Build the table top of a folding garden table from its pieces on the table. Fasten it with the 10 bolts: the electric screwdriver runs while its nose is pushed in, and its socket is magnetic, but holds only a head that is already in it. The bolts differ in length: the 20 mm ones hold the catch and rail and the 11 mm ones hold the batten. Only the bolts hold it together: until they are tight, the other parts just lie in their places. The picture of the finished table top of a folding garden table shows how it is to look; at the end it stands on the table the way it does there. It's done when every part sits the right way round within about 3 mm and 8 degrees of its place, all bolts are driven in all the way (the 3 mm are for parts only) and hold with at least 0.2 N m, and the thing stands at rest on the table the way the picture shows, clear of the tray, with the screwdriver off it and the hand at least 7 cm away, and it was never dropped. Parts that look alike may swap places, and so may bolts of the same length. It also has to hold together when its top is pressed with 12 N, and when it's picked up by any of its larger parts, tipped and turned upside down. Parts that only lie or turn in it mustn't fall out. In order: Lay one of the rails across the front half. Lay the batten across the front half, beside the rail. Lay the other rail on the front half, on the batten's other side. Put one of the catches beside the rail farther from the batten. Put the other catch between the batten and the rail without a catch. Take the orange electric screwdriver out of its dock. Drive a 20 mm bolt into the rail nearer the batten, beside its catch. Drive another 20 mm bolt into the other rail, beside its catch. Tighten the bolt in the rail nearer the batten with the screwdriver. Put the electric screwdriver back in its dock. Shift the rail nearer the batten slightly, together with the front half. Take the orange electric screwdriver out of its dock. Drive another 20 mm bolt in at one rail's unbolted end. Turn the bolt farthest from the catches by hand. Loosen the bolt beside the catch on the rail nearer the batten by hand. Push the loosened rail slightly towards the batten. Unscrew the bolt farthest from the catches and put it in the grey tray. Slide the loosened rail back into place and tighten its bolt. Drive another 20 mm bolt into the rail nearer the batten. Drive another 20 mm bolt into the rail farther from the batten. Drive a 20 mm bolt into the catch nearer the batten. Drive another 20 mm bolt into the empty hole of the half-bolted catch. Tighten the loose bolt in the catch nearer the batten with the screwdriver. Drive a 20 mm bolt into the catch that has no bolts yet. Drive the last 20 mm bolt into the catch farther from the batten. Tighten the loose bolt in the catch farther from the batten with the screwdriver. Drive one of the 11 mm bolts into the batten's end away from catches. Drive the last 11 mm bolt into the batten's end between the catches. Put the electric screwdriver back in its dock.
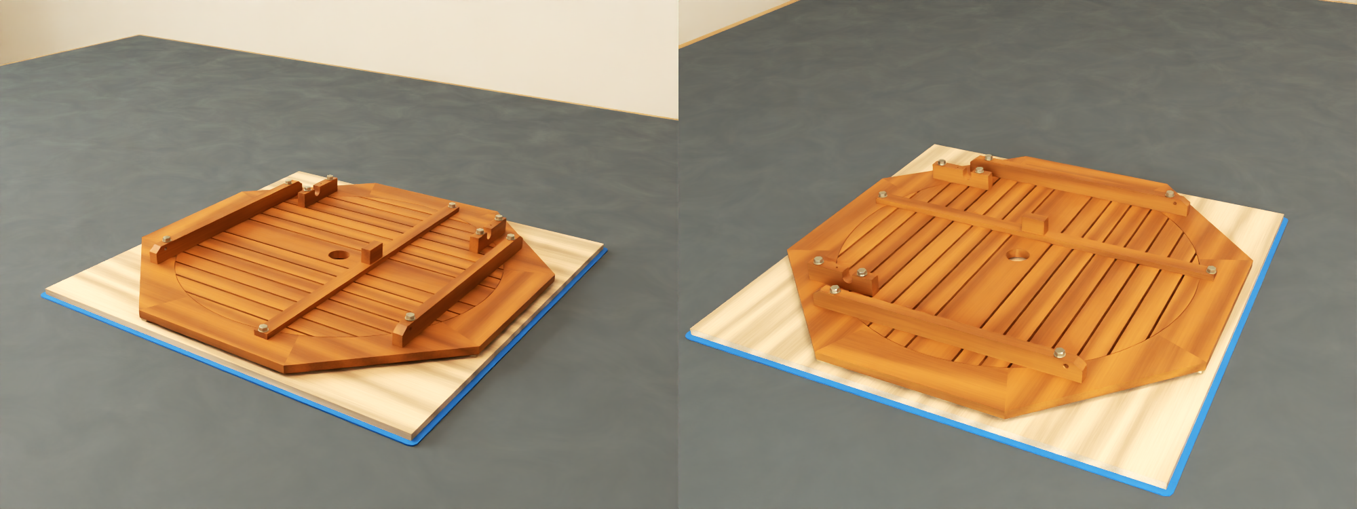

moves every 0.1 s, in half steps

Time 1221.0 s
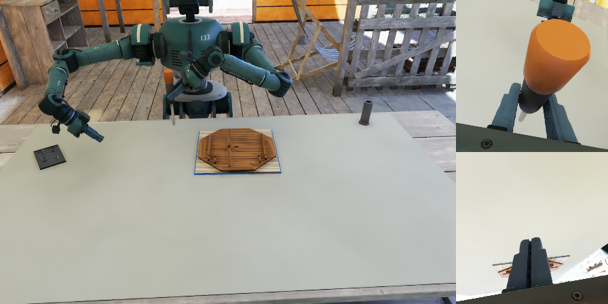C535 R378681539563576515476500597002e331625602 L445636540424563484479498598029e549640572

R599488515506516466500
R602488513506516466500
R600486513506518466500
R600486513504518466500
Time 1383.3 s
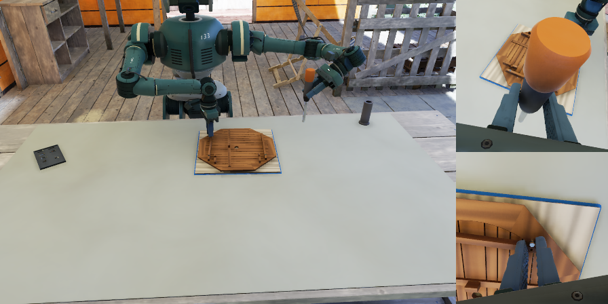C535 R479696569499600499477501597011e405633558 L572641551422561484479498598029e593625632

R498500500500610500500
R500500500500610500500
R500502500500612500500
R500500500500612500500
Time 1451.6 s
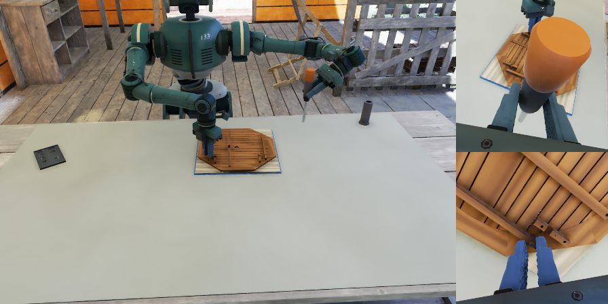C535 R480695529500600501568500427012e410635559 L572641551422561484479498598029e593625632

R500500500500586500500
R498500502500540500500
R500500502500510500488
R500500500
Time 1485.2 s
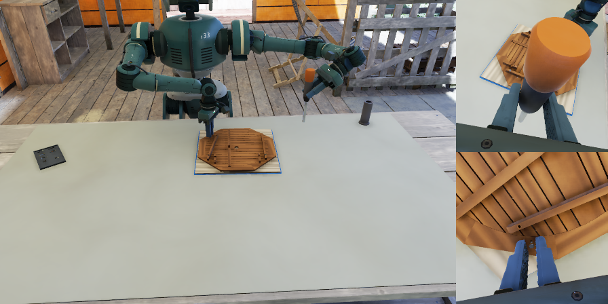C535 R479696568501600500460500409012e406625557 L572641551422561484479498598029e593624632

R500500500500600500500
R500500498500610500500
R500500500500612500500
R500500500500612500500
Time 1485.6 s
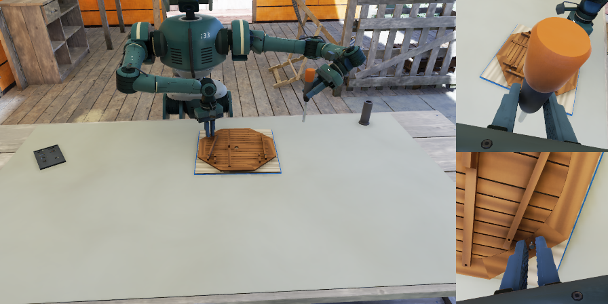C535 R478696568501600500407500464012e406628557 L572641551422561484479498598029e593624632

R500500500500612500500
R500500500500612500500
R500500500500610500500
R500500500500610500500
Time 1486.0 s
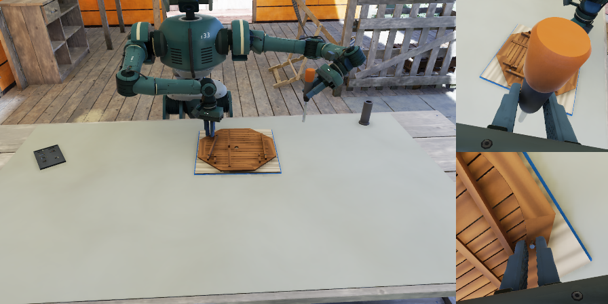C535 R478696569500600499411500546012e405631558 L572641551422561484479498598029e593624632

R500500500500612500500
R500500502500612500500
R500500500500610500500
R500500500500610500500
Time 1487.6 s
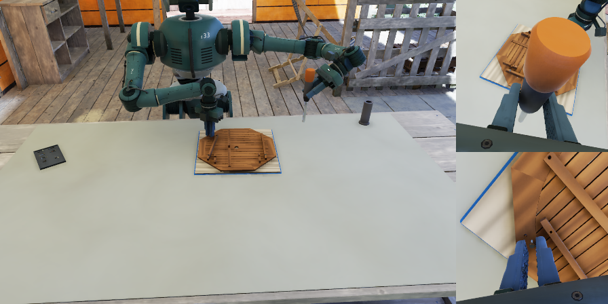C535 R480696569500600500582500442012e405650564 L572641551422561484479498598029e593624632

R500500500500510500488
R500500500
hold
hold
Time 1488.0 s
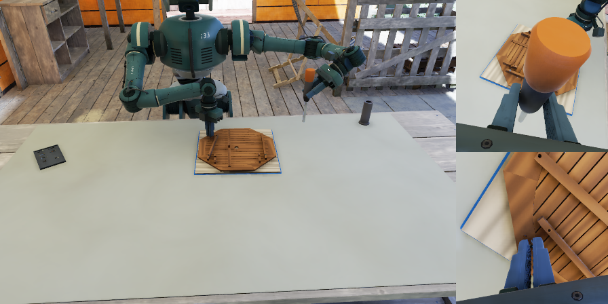C535 R480696569500600500579500439005e405650564 L572641551422561484479498598029e593624632

hold
hold
R500500500500474500500
R500500500500430500500
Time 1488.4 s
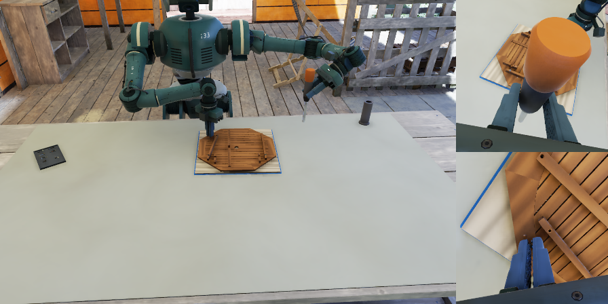C535 R480696569500600501583501445005e405650563 L572641551422561484479498598029e593624632

R500500500500400500500
R500500500500390500500
R500500500500388500500
R500500500500388500500
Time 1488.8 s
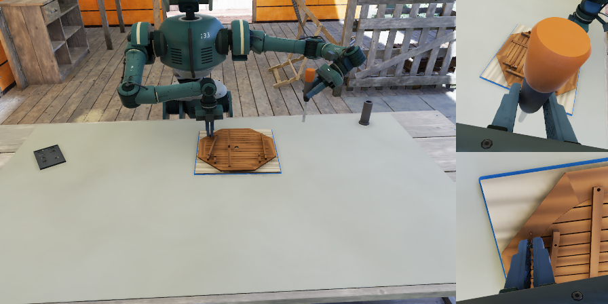C535 R479696569499600500598501520005e404644561 L572641551422561484479498598029e593624632

R500500500500390500500
R500500500500390500500
R500500500500388500500
R498500500500388500500
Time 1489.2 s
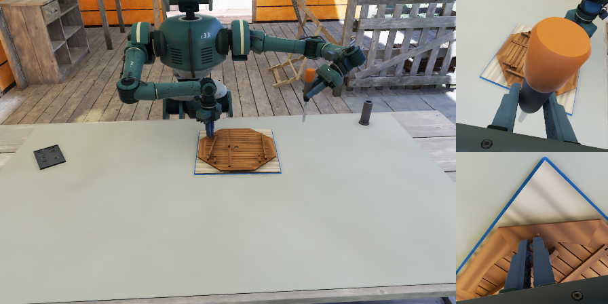C535 R479696569499600500551501586005e405638559 L572641551422561484479498598029e593624632

R498500500500388500500
R498500500500388500500
R500500498500388500500
R500500500500388500500
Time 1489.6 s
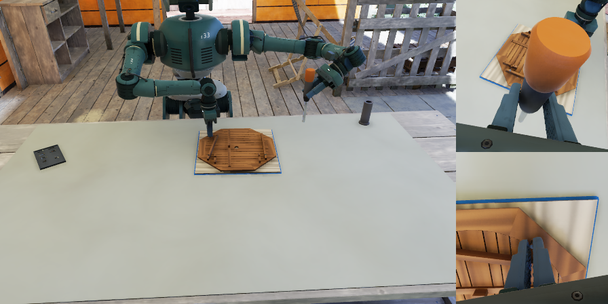C535 R478696569500600499470501595005e405633558 L572641551422561484479498598029e593624632

R500500500500388500500
R500500498500388500500
R500500498500388500500e502492498
R500500500500390500500
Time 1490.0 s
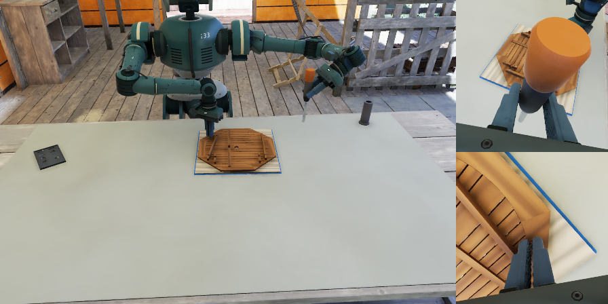C535 R478696569500600499409500541005e405630557 L572641551422561484479498598029e593624632

R500500500500388500500
R500500500500388500500
R500500502500388500500
R500500502500388500500
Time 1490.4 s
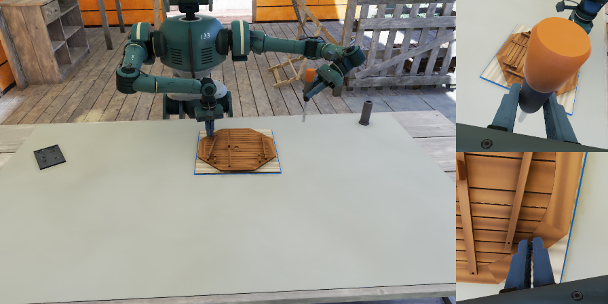C535 R479696568501600500408500460005e406627557 L572641551422561484479498598029e593624632

R500500502500390500500
R500500500500388500500
R500500500500412500500
R500500500500458500500
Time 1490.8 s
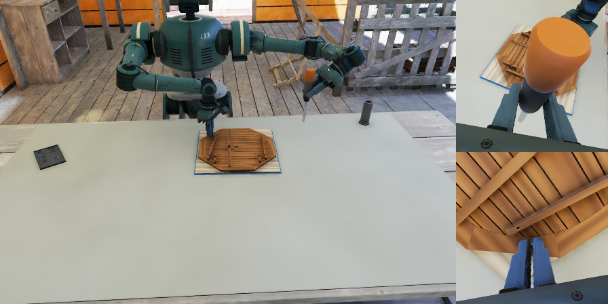C535 R479696568501600500462500408005e406625557 L572641551422561484479498598029e593624632

hold
hold
hold
hold
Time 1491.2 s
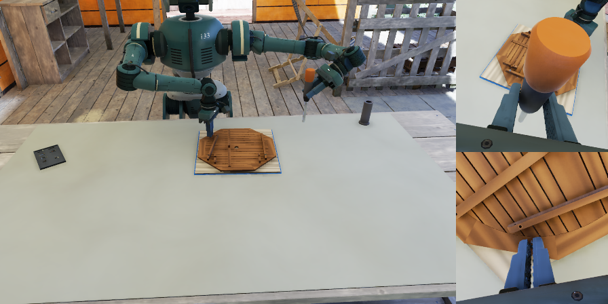C535 R479696568501600500466500406005e407625557 L572641551422561484479498598029e593624632

hold
hold
hold
hold
hold
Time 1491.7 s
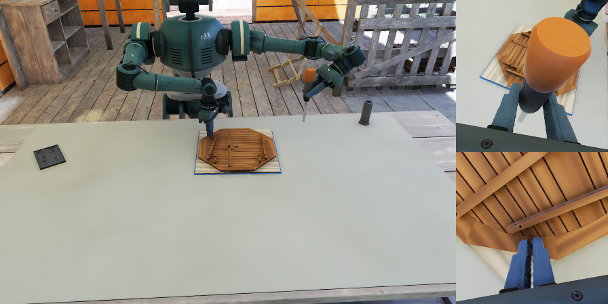C535 R479696568501600500466500406005e407625557 L572641551422561484479498598029e593624632

hold
hold
hold
hold
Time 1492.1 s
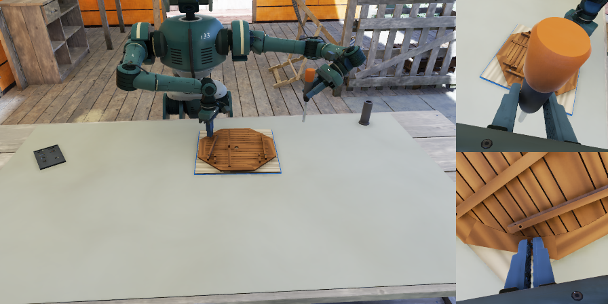C535 R479696568501600500466500406005e407625557 L572641551422561484479498598029e593624632

hold
hold
hold
hold
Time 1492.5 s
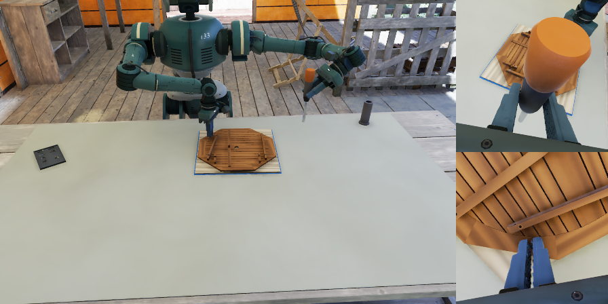C535 R479696568501600500466500406005e407625557 L572641551422561484479498598029e593624632

hold
hold
hold
hold
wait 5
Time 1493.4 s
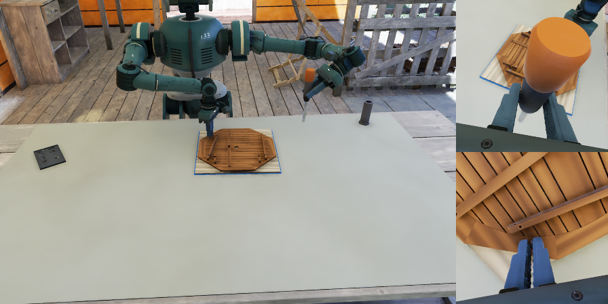C535 R479696568500600500466500406005e407625557 L572641551422561484479498598029e593624632

hold
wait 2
R500500500500500500514
R500500500500500500507
hold
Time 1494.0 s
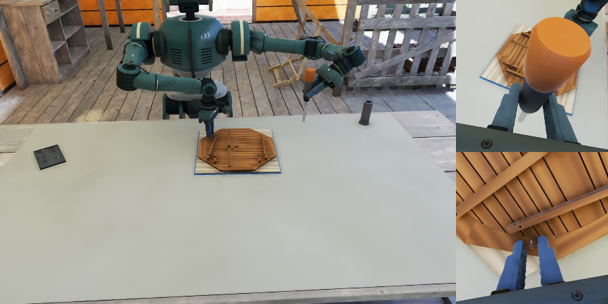C535 R479696568500600500466500406012e407625557 L572641551422561484479498598029e593624632

hold
hold
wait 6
R500500500500510500500
R500500500500548500500
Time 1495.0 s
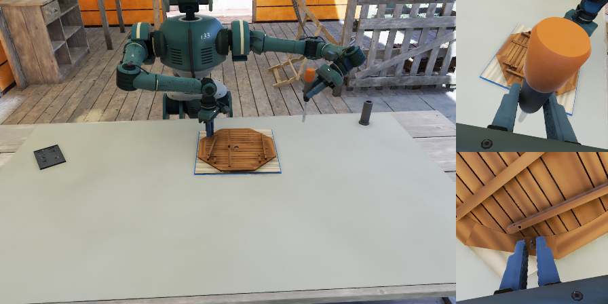C535 R479696568500600500459500409012e407625557 L572641551422561484479498598029e593624632

R500500500500586500500
R500500500500600500500
R500500500500602500500
R500500500500604500500
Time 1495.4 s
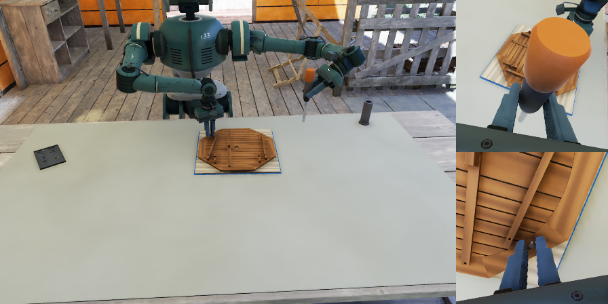C535 R479696568500600500408500461012e406627557 L572641551422561484479498598029e593624632

R500500502500604500500
R500500502500604500500
R500498500500604500500
R502498498500604500500
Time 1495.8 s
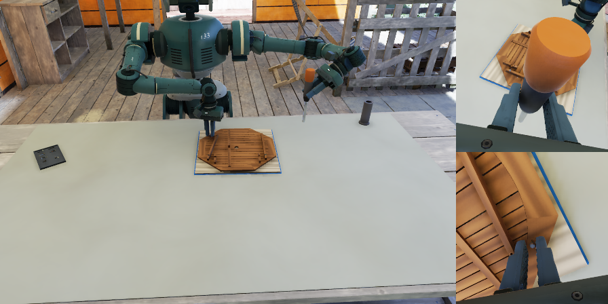C535 R478696569500600500407500538012e405630557 L572641551422561484479498598029e593624632

R500500500500604500500
R500500500500604500500
R500500500500604500500
R500500500500604500500
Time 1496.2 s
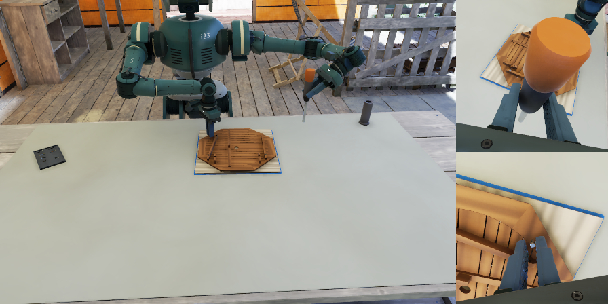C535 R479696569500600500461500592012e405633558 L572641551422561484479498598029e593624632

R500500500500606500500
R500498500500606500500
R498500500500594502500
R498500500500556500500
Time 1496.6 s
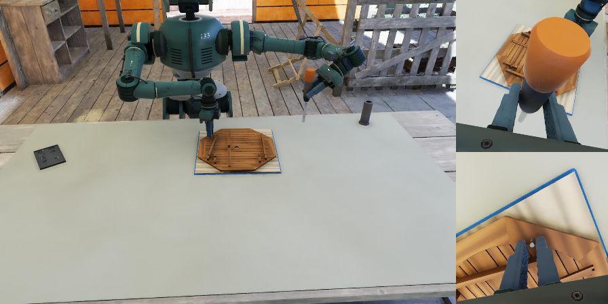C535 R479696569499600500531500595012e405636559 L572641551422561484479498598029e593624632

hold
R500500500
hold
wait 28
R500500500500500500488
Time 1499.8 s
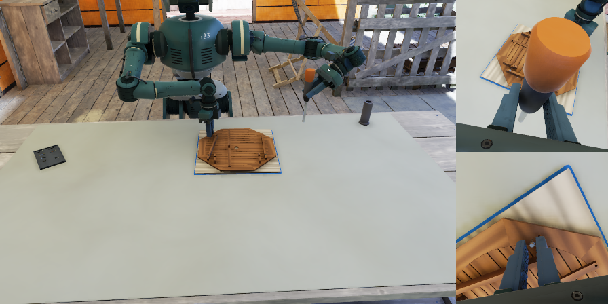C535 R479696569500600500534500594012e404637559 L572641551422561484479498598029e593624632

hold
hold
hold
hold
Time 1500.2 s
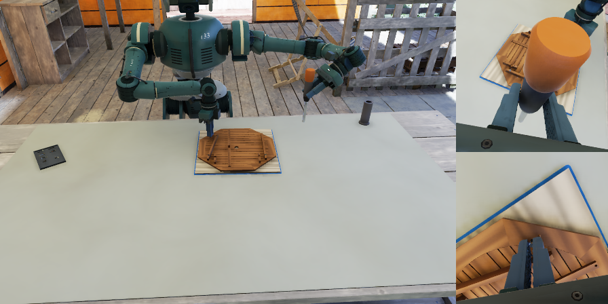C535 R479696569500600500533500594005e404637559 L572641551422561484479498598029e593624632

hold
hold
hold
hold
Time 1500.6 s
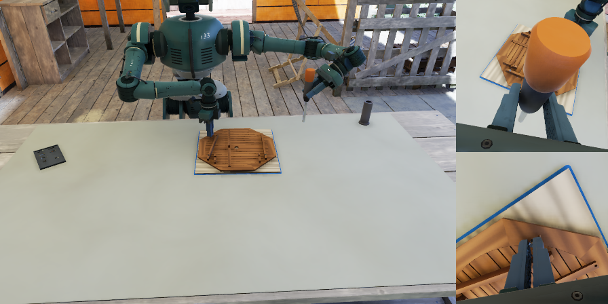C535 R479696569500600500533500594005e405637559 L572641551422561484479498598029e593624632

hold
hold
hold
hold
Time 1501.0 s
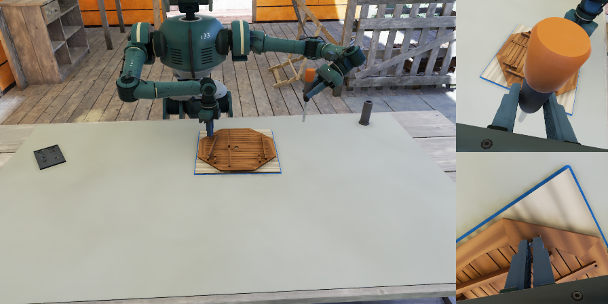C535 R479696569500600500533500594005e405637559 L572641551422561484479498598029e593624632

hold
hold
R500504500
R500510500
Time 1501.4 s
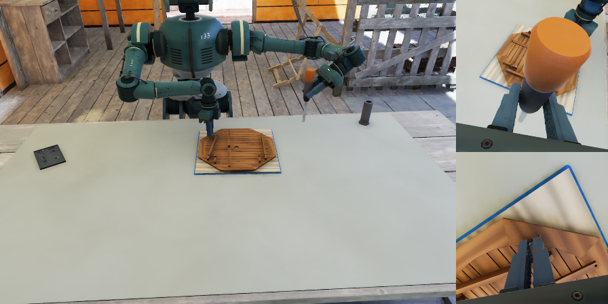C535 R479696569500600500533500594005e405637559 L572641551422561484479498598029e593624632

R500516500
R500522500
R500526500
R498530500
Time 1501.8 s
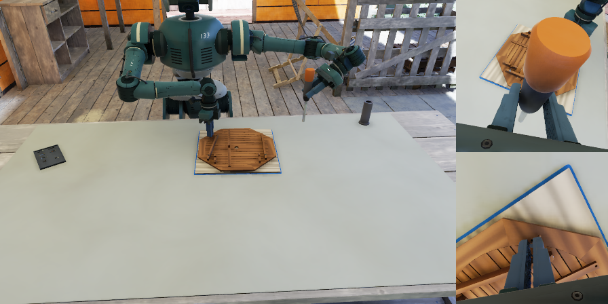C535 R479696569500600499533501594005e405637559 L571641552422561484479499598029e593624632

R498534500
hold
R498536500
hold
hold
hold
hold
R500534500
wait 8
R500536500
R500536500500496502500
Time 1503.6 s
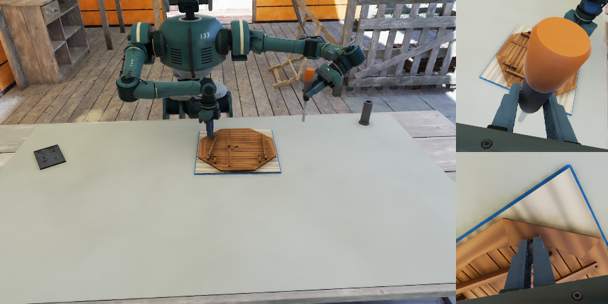C535 R479696569500600499533501594005e405637559 L571641552422561484479499598029e593624632

R500536500500492502500
R500538500502488500500
R498538500502488500500
hold
